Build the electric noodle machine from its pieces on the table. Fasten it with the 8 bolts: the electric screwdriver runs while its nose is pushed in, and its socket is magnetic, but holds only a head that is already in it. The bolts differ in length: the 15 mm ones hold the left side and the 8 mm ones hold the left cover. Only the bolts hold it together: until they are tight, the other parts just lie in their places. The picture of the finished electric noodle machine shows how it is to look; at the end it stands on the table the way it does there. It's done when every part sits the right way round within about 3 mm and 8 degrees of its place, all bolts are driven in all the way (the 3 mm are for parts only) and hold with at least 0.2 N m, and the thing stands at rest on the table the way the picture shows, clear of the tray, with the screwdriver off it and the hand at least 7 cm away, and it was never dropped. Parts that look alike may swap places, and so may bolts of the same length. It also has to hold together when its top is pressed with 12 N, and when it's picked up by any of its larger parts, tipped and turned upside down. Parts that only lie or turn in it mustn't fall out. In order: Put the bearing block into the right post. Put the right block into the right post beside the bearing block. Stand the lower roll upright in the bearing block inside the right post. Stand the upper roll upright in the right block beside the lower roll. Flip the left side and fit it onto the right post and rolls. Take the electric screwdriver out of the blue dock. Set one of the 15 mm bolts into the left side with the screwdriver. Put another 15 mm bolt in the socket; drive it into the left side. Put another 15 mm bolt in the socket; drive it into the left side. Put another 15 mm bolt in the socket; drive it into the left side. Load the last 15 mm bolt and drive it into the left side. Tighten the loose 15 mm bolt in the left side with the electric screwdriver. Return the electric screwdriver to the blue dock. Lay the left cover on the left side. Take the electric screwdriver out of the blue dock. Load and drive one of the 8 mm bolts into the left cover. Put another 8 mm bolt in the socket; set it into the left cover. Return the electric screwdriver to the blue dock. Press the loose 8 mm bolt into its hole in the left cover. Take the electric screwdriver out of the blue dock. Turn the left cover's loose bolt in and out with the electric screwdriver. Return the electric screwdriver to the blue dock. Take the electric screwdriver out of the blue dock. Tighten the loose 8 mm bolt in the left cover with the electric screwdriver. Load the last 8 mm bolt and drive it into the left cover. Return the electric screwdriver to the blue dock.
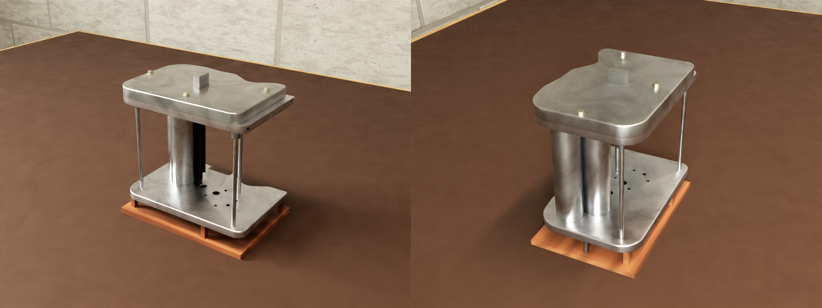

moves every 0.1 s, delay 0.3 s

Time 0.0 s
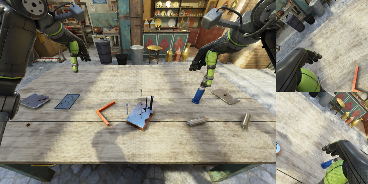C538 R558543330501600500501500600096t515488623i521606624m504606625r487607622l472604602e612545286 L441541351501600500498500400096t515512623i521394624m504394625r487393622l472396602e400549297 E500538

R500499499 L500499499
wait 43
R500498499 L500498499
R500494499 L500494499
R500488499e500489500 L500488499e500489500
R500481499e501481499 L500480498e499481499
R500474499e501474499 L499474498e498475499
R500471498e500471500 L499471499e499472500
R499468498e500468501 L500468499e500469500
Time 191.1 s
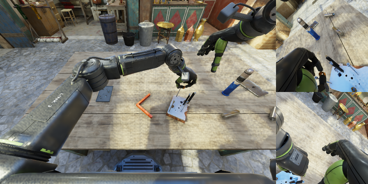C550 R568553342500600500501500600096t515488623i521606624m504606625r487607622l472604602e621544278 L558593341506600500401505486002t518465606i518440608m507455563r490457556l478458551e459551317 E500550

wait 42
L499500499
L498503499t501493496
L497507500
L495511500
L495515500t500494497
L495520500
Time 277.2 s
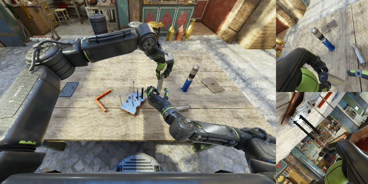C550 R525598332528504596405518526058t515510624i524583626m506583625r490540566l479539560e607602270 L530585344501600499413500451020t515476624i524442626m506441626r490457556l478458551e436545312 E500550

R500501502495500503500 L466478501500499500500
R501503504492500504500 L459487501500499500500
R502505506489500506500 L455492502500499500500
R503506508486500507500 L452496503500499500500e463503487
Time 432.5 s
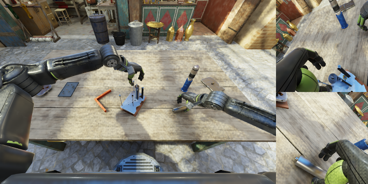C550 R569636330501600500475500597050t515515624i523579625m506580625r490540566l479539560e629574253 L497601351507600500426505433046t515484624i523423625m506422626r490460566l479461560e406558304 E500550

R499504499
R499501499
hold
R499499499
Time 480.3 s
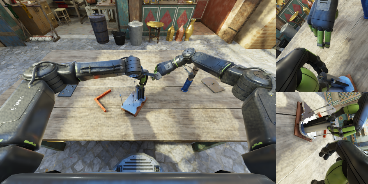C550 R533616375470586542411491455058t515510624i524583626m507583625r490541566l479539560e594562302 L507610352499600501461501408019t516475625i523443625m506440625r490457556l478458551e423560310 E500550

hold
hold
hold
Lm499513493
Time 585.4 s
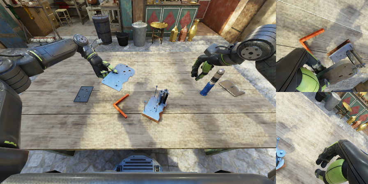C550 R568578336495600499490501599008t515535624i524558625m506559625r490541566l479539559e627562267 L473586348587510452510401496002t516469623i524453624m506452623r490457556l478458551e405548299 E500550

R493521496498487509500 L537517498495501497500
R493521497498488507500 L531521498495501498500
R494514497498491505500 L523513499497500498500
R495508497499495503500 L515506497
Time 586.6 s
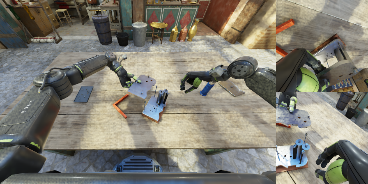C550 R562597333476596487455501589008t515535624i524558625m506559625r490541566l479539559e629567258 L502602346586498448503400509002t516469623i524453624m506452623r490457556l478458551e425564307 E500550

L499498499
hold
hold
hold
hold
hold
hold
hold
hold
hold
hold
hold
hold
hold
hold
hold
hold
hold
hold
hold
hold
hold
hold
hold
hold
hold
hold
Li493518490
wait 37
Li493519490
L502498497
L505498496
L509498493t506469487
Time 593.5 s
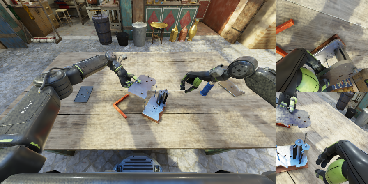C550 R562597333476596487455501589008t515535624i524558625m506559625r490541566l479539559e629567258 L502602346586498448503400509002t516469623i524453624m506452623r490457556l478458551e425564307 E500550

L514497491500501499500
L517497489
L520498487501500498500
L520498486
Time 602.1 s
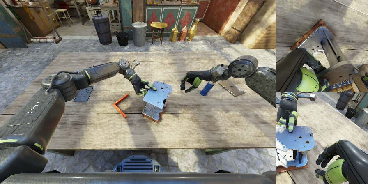C550 R562597333476596487455501589008t515535624i524558625m506559625r490541566l479539559e629567258 L523604335585494447497400505002t516469623i524454624m506452623r490457556l478458551e429568307 E500550

hold
L498499498501499499500
L497500497502499498500
L497501498
L499501498
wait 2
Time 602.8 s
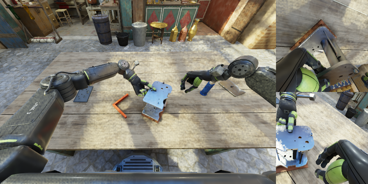C550 R562597333476596487455501589008t515535624i524558625m506559625r490541566l479539559e629567258 L522605334585494448496400504002t516469623i524454624m506452623r490457556l478458551e427568307 E500550

L499499499
hold
L498499500
hold
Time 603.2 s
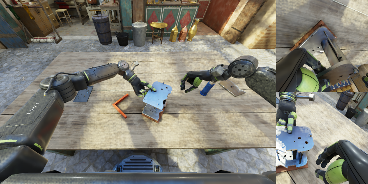C550 R562597333476596487455501589008t515535624i524558625m506559625r490541566l479539559e629567258 L523606334585494448495400504002t516469623i524454624m506452623r490457556l478458551e427569307 E500550

hold
hold
L499499498
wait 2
L499498499
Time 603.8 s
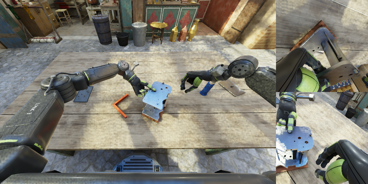C550 R562597333476596487455501589008t515535624i524558625m506559625r490541566l479539559e629567258 L522606334585494447495400504002t516469623i524454624m506452623r490457556l478458551e427569307 E500550

hold
L499499498
hold
L499499499
hold
L498499499
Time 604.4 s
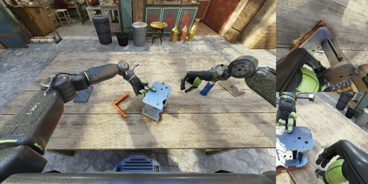C550 R562597333476596487455501589008t515535624i524558625m506559625r490541566l479539559e629567258 L522606334585494448495400504002t516470623i523454624m506452623r490457556l478458551e427569307 E500550

hold
L498499499
L499499499
hold
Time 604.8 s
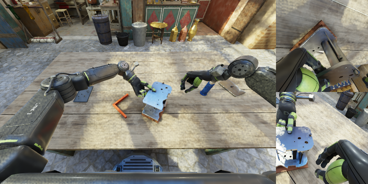C550 R562597333476596487455501589008t515535624i524558625m506559625r490541566l479539559e629567258 L522606334585494448495400504002t515470623i523454624m506451623r490457556l478458551e427569307 E500550

L500498498499500501500
L500498499499500502500
L500499499499500503500
hold
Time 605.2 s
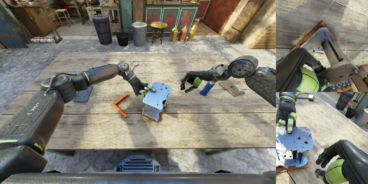C550 R562597333476596487455501589008t515535624i524558625m506559625r490541566l479539559e629567258 L522607334585494448495400504002t516469623i524454624m506452623r490457556l478458551e427569306 E500550

L499501499500500502500
L499498499500500500500
hold
hold
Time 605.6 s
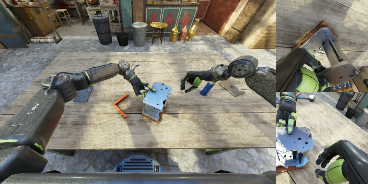C550 R562597333476596487455501589008t515535624i524558625m506559625r490541566l479539559e629567258 L523607334585496448498400505002t515470623i523454624m506451623r490457556l478458551e428568307 E500550

hold
hold
hold
hold
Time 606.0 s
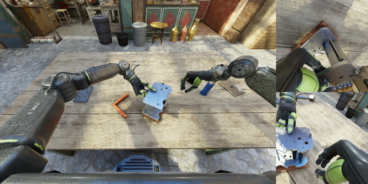C550 R562597333476596487455501589008t515535624i524558625m506559625r490541566l479539559e629567258 L523607334585496448498400505002t515469623i523454624m506451623r490457556l478458551e428568307 E500550

Lt507469486
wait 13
Lm498514491
hold
hold
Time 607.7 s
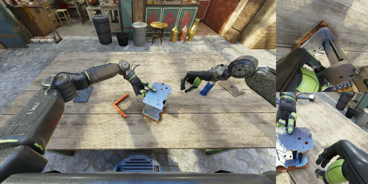C550 R562597333476596487455501589008t515535624i524558625m506559625r490541566l479539559e629567258 L523607334585496448498400505002t516469623i524454624m506451623r490457556l478458551e428568307 E500550

Lm498513491
hold
hold
Lm498514491
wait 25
Lt507469487
hold
hold
hold
hold
hold
hold
hold
hold
hold
hold
hold
hold
hold
hold
L499498499
L499497499
L499496499501499499500
L499496500
L499496500501500498500i493518490
L499496500
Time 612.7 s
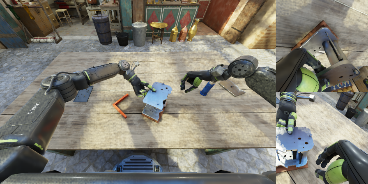C550 R562597333476596487455501589008t515535624i524558625m506559625r490541566l479539559e629567258 L523606334585496448498400505002t516469623i524453624m507451623r490457556l478458551e428568307 E500550

L499496499500500499500
L499497499500499499500
hold
hold
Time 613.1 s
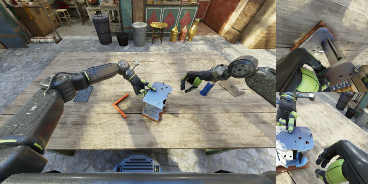C550 R562597333476596487455501589008t515535624i524558625m506559625r490541566l479539559e629567258 L523605334585495448496400504002t517469623i524453625m507451623r490457556l478458551e427568307 E500550

L499498499
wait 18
Lt506470487
hold
hold
hold
hold
hold
hold
hold
Lt505470487
hold
hold
hold
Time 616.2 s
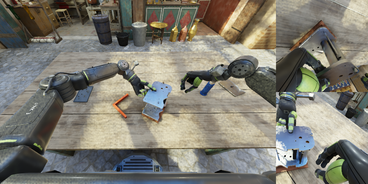C550 R562597333476596487455501589008t515535624i524558625m506559625r490541566l479539559e629567258 L523605334586494449496400504002t517469623i524453625m507451623r490457556l478458551e427568307 E500550

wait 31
L499499498500501501500
L499499498500502502500
L499499498
L499500498
hold
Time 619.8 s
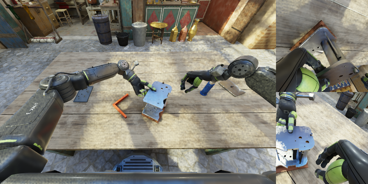C550 R562597333476596487455501589008t515535624i524558625m506559625r490541566l479539559e629567258 L523605334585495448496400504002t516469623i524453625m507451623r490457556l478458551e427568307 E500550

L500500499
hold
L499498500
L498498499
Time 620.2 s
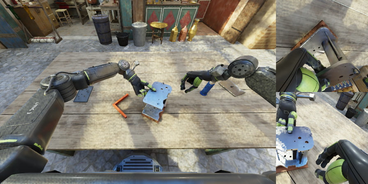C550 R562597333476596487455501589008t515535624i524558625m506559625r490541566l479539559e629567258 L522606334585496447498400504002t516469623i524453624m507451623r490457556l478458551e427568307 E500550

hold
hold
L499499498
hold
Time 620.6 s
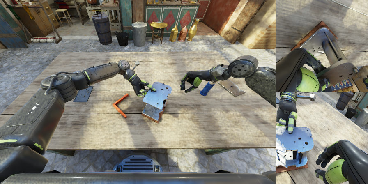C550 R562597333476596487455501589008t515535624i524558625m506559625r490541566l479539559e629567258 L523606334585496447498400504002t516469623i524453625m507451623r490457556l478458551e428568307 E500550

L500499499
L499499500
hold
L498498500
L499499500
hold
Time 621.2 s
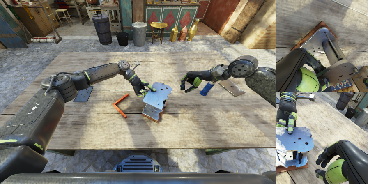C550 R562597333476596487455501589008t515535624i524558625m506559625r490541566l479539559e629567258 L523606334585496447498400504002t516469623i524453625m507451623r490457556l478458551e428568307 E500550

L499498499
L498498499
L498498498
L499499498
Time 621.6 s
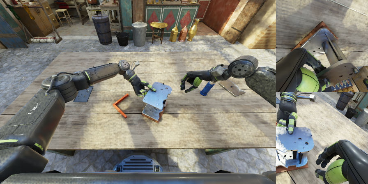C550 R562597333476596487455501589008t515535624i524558625m506559625r490541566l479539559e629567258 L523607334585496447498400504002t516469623i524453625m507451623r490457556l478458551e428569307 E500550

L499499498
hold
L499499499
L499499499500500501500
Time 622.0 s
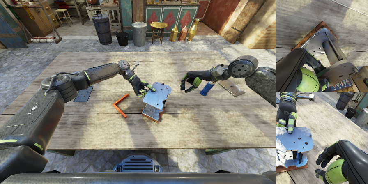C550 R562597333476596487455501589008t515535624i524558625m506559625r490541566l479539559e629567258 L522607334585496447498400504002t516469623i524453625m507451623r490457556l478458551e428569307 E500550

L499499499500500502500
L499499499499500503500
hold
L499499499500500502500
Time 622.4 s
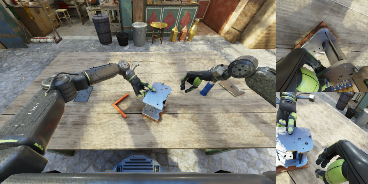C550 R562597333476596487455501589008t515535624i524558625m506559625r490541566l479539559e629567258 L522607334585497447498400504002t516469623i524453625m507451623r490457556l478458551e428569307 E500550

L498500499
hold
L499500499499500500500
L499499499
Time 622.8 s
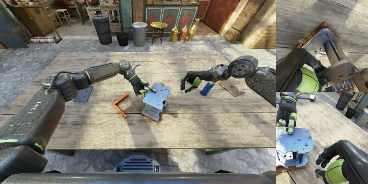C550 R562597333476596487455501589008t515535624i524558625m506559625r490541566l479539559e629567258 L522607334585499447502400505002t516469623i524453625m507451623r490457556l478458551e428568307 E500550

hold
hold
hold
hold
